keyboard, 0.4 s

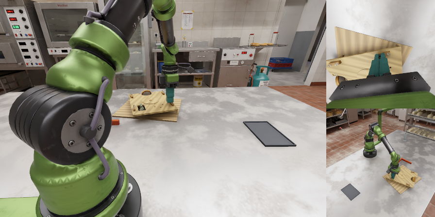R 28 256 640, 1 100 0, 25 0 -97, 5. Camera 314, -1 43 90, 100 1 0

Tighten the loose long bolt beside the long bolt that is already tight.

> a1 w4 e33 z2
